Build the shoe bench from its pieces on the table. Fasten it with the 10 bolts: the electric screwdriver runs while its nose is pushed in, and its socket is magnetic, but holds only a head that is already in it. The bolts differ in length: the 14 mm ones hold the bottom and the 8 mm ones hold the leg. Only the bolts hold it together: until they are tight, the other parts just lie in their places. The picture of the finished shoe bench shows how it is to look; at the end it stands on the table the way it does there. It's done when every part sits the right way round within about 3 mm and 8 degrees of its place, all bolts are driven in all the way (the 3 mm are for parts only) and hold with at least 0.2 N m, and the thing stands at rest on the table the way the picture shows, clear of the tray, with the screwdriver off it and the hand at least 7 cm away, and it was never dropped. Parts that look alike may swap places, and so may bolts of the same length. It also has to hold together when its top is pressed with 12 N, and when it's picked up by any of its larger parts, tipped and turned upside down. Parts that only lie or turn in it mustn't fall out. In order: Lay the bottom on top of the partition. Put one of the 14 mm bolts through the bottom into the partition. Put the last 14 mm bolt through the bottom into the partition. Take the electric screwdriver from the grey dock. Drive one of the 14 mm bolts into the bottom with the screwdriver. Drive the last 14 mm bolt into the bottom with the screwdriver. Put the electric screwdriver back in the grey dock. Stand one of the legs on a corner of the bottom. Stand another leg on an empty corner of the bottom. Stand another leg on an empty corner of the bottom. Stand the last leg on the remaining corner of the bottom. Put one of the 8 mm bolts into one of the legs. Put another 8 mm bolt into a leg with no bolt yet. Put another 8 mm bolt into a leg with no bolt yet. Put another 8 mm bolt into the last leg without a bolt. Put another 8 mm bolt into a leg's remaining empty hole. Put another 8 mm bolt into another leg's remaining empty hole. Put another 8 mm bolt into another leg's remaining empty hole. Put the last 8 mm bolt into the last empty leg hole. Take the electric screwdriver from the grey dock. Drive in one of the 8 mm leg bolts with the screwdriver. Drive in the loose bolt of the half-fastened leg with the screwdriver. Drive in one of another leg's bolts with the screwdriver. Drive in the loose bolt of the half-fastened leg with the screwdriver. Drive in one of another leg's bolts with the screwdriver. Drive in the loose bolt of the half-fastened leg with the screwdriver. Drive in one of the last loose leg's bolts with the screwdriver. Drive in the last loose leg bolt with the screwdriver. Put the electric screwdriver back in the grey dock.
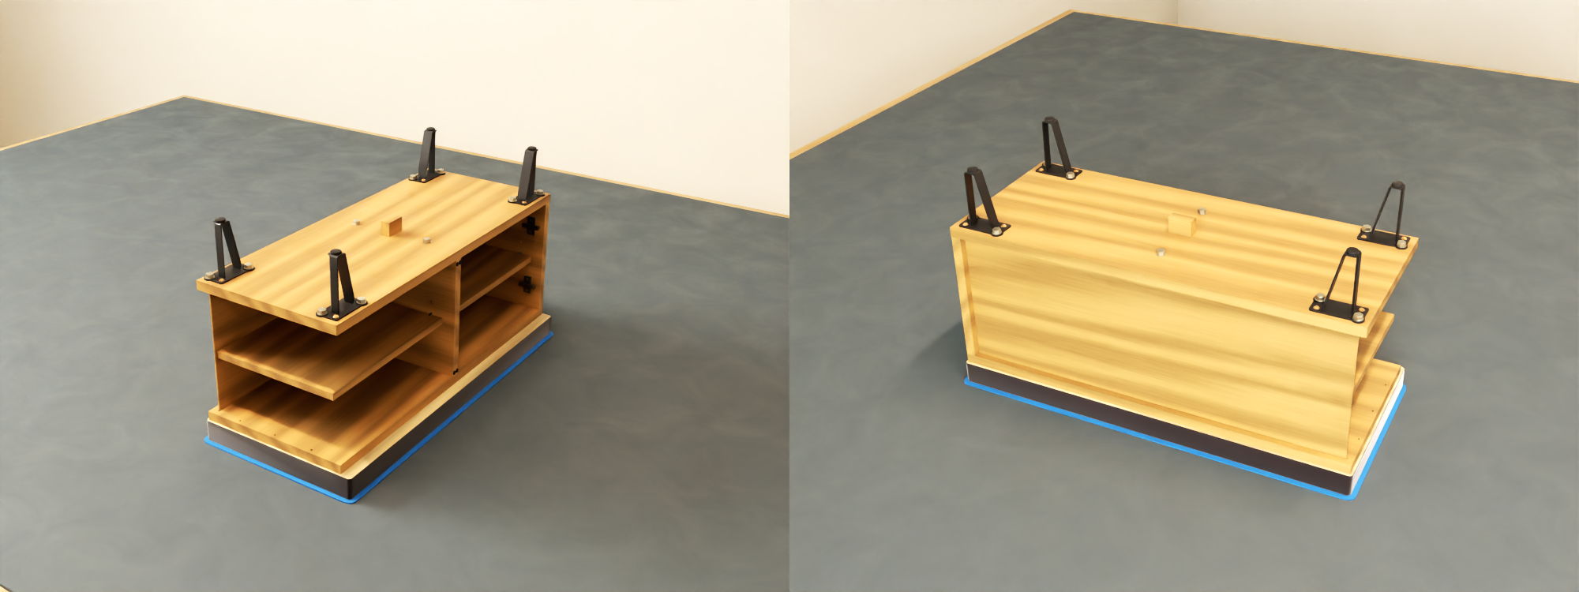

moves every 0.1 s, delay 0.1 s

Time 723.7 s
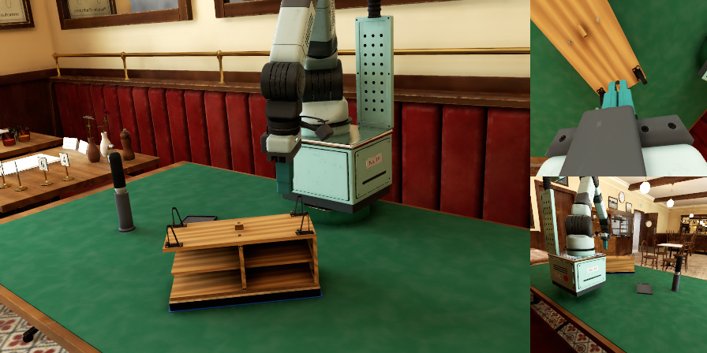C517 R510586510491599509528493596006e534470559

R537512475498496512500
R525517484498497508500
R513519492499498504500
R505512497499499502500
hold
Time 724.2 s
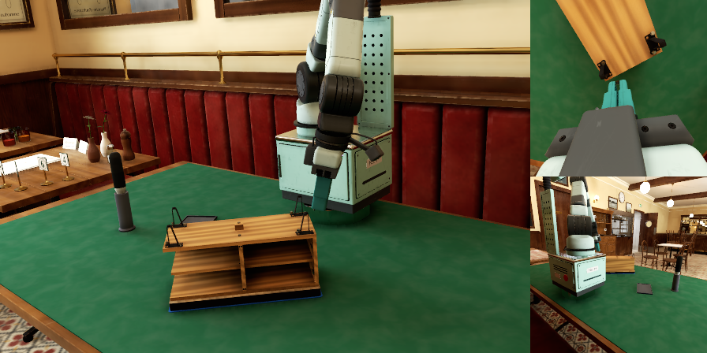C517 R522593503478597506524500597006e548476553

hold
hold
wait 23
R499502499
R497505494
R496509489
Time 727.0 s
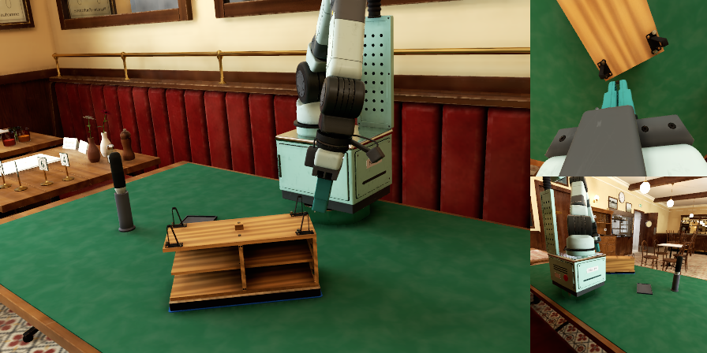C517 R522593503478597505524500597006e548476552

R494513487
R494515488
R496515493
R498512497500500500500
R498508499
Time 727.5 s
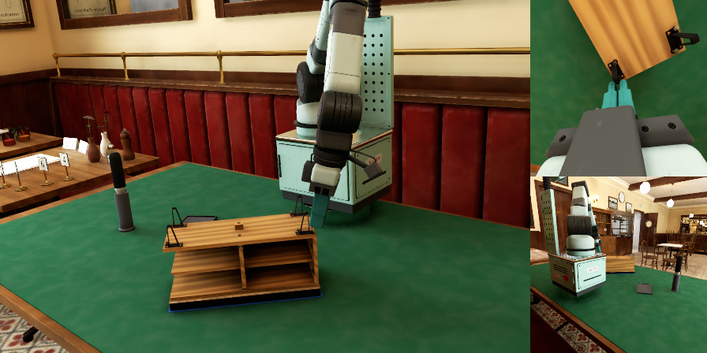C517 R520600498478597506524500597006e547483546

R499504499
R500502500
R500502500
R501503500
hold
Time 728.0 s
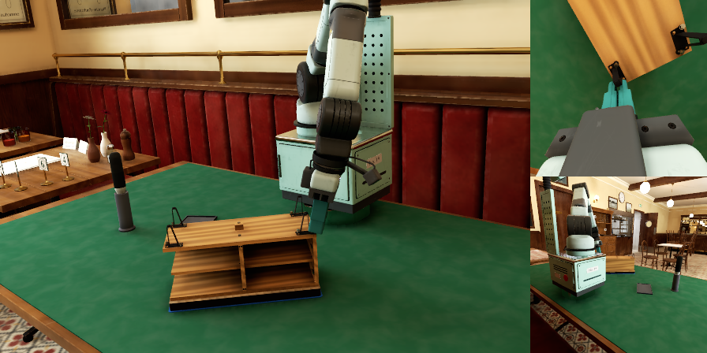C517 R519602497478597506524500597006e547483546

hold
hold
hold
hold
hold
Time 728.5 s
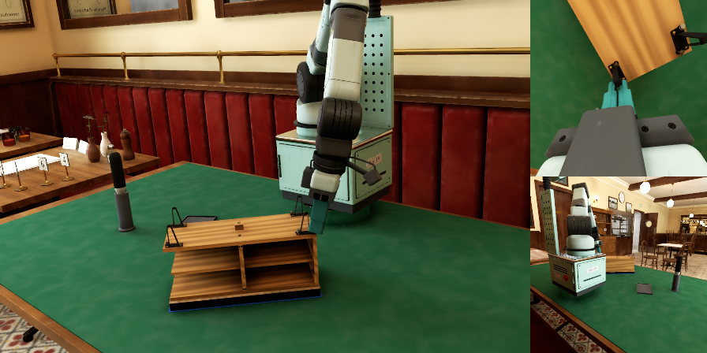C517 R519602497477597506524500597006e547483546

hold
hold
hold
hold
R500503500
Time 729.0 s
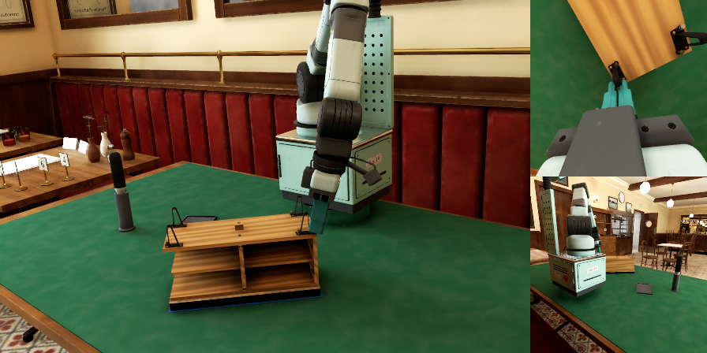C517 R519602497477597506524500597006e547483546

R500503499
hold
R501502498
R502502499
R502502500
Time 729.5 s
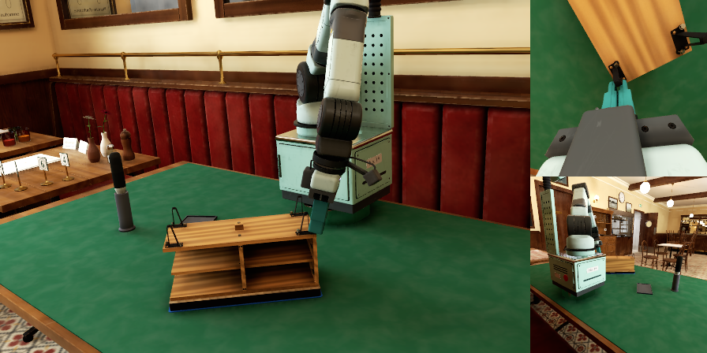C517 R519602497477597506524500597006e547484546

R502502501
R502503502
hold
R502503503
R501503503
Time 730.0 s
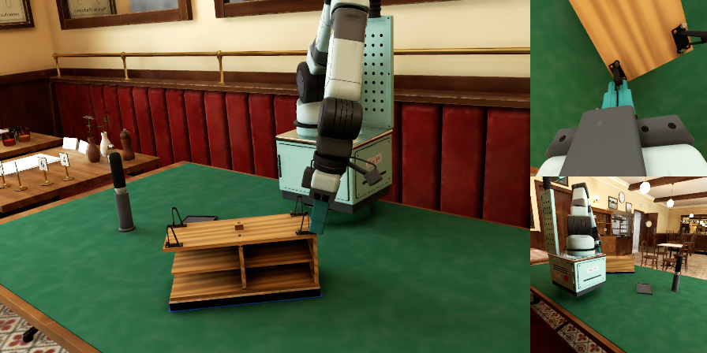C517 R519602497477597505524501597006e547483546

R500502503
R498501502
R498500501
R498500500
hold
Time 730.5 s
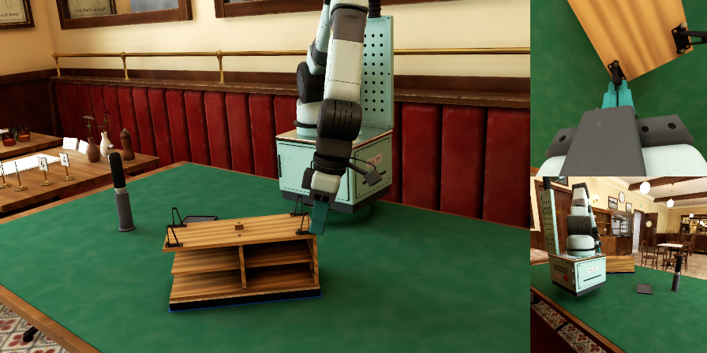C517 R520602497478597505524500597006e547483546

R499500499
hold
R500500500
R501500501
hold
